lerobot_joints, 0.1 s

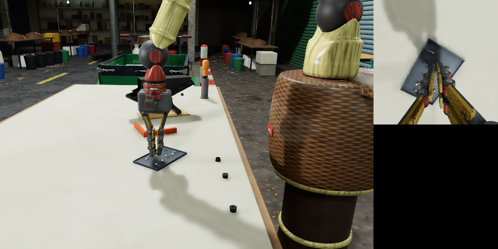R joints -14 33 34 88 0 25 104, 576 138 39, 0 0 -100, 100 1 0, 6. Torso joints 265. Base. Camera 467 990 400, 2 -95 -31, -100 -2 1
{"j1.pos": -14.1, "j2.pos": 32.5, "j3.pos": 34.2, "j4.pos": 87.9, "j5.pos": -0.2, "j6.pos": 25.2, "j7.pos": 104.0, "grip.pos": 4, "t1.pos": 265.0, "forward.pos": 0.0, "left.pos": 0.0, "turn_left.pos": 0.0}

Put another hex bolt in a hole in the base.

{"j1.pos": -14.2, "j2.pos": 32.3, "j3.pos": 34.1, "j4.pos": 87.9, "j5.pos": -0.2, "j6.pos": 25.6, "j7.pos": 104.1, "grip.pos": 0, "t1.pos": 265.0, "forward.pos": 0.0, "left.pos": 0.0, "turn_left.pos": 0.0}
